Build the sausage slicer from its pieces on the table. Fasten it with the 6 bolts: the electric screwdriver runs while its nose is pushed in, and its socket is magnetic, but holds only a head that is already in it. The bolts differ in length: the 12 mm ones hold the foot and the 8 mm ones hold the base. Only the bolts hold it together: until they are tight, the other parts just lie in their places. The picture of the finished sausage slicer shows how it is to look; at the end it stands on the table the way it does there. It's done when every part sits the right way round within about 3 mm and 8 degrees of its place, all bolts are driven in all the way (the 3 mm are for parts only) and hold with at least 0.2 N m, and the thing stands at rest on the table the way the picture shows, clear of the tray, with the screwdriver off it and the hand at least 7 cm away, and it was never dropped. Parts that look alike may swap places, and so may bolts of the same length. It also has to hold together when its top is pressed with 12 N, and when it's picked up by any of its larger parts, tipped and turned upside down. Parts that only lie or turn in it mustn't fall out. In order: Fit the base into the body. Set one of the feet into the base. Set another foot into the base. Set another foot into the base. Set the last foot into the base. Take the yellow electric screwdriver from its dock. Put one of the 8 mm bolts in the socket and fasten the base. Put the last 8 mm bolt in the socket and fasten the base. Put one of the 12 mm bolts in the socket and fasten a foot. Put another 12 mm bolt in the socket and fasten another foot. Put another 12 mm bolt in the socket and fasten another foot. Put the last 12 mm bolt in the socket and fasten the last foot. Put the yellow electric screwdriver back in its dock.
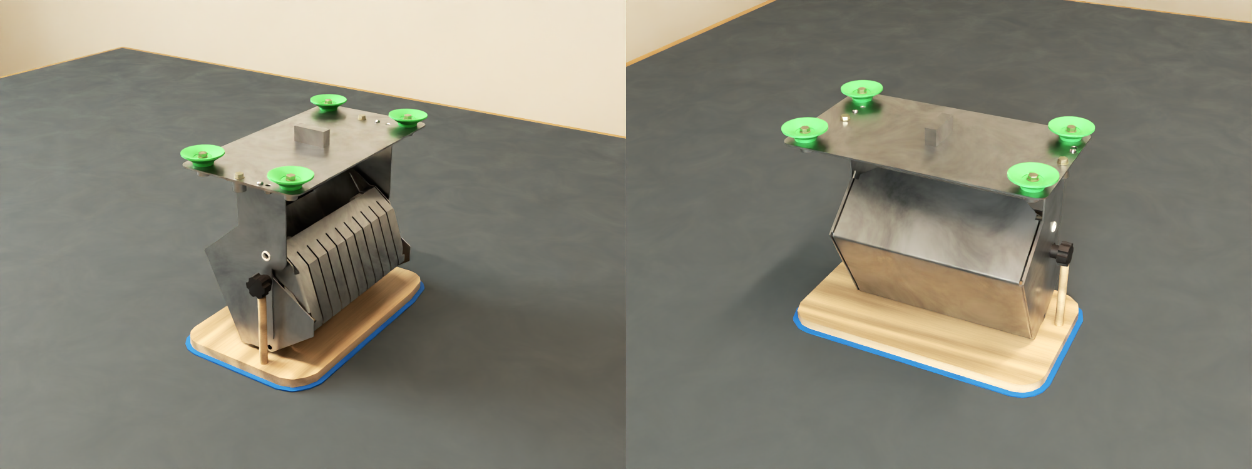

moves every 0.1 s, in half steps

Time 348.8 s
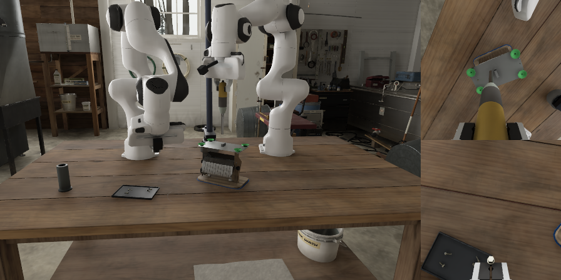C515 R451583511490587548598500521002e422458572 L510525518500600499437501577032e583453614

R514482516540568504500 L397458510502474500500
R512482514540568500500 L397462508502474502500
R512482514542566493500 L402460506500474502500
R512480514540566488500 L406456507500474502500
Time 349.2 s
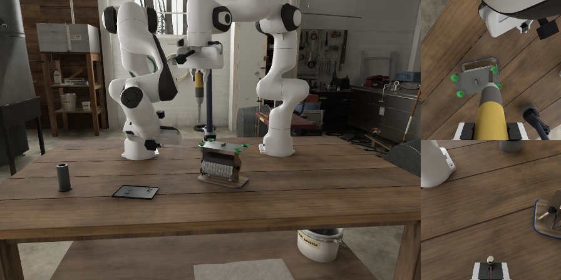C515 R453579515520570569596500472002e420461565 L489517520500600499422501563032e577455604

R512480514537568484500 L410464506500478500500
R512482512536568479500 L416478503500484500500
R514482512533568473500 L435492502502492502500
R515480510529568470500 L458500499
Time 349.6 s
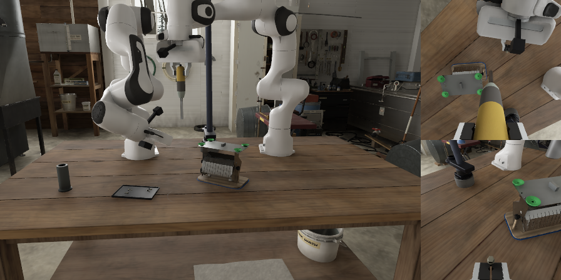C515 R457574518563546563571500429002e415461564 L473513521500600500416500554032e570459593

R513480510526568468500 L478502498500500502500
R515480510522568465500
R519480509516568464500
R527478510512564465500
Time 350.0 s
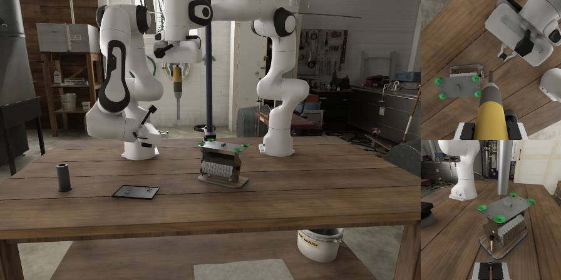C515 R461569520594519528529500404002e411459569 L471513521500600500416500554032e569460591

R537478508508548473500
R548478506503530482500
R544484505499514492500
R534490503
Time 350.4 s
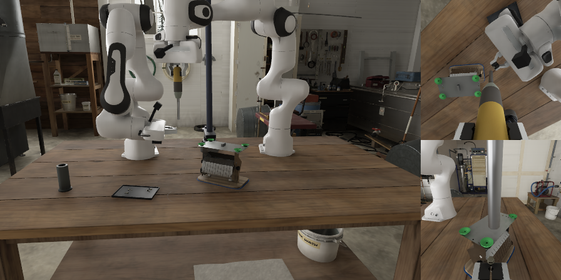C515 R470565521599508510510500401002e413457574 L471513521500600500416500555032e569460591

R518496501
R508500501500500500500
hold
hold
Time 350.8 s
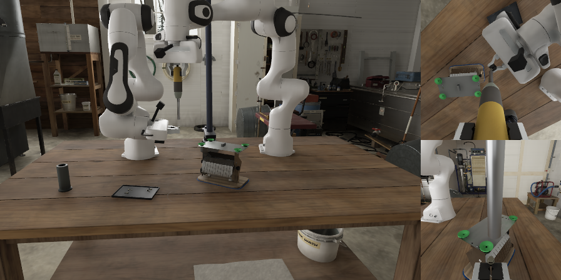C515 R472565521599508510510500400002e414457575 L471513520500600500416500554032e569460591

R498500500500502500500
hold
hold
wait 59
L502506500
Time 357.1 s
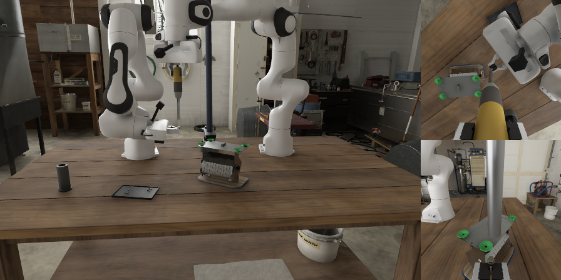C515 R472565521599508509509500400002e414457575 L471513520500600500416500554032e569460591

L502516502
L504524503
L504524503
L502518500
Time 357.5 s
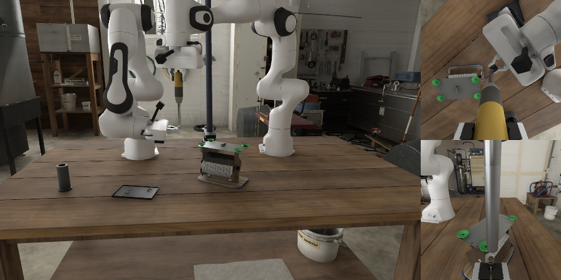C515 R472565521599508509509500400002e414457575 L472519521500600500416500554032e570460591

L500512500
L500508500
L498506500
R500498500
